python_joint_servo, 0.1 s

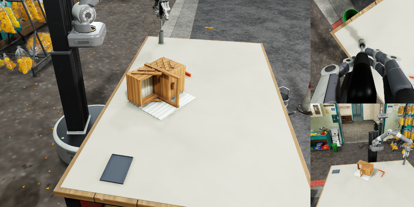R joints -35 40 11 74 -30 78 68, 549 434 239, 0 0 -100, 72 -69 0, 20, tips 0 -24 175, 30 15 177, 0 20 177, -30 95 176. Torso joints 743. Base. Camera 486 -1762 855, 1 84 -55, 100 -1 0
arm.servo_j([-0.609, 0.702, 0.189, 1.300, -0.519, 1.359, 1.188])
arm.gripper.move(0.020)
arm.move_thumb(0.000, -0.024, 0.175)
arm.move_index(0.030, 0.015, 0.177)
arm.move_middle(0.000, 0.020, 0.177)
arm.move_ring(-0.030, 0.095, 0.176)
torso.move(0.743)
base.move(0.000, 0.000, 0.000)

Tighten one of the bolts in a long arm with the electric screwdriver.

arm.servo_j([-0.612, 0.690, 0.187, 1.279, -0.529, 1.403, 1.169])
arm.gripper.move(0.006)
arm.move_thumb(0.000, -0.001, 0.166)
arm.move_index(0.030, -0.001, 0.170)
arm.move_middle(0.000, 0.002, 0.171)
arm.move_ring(-0.030, 0.094, 0.176)
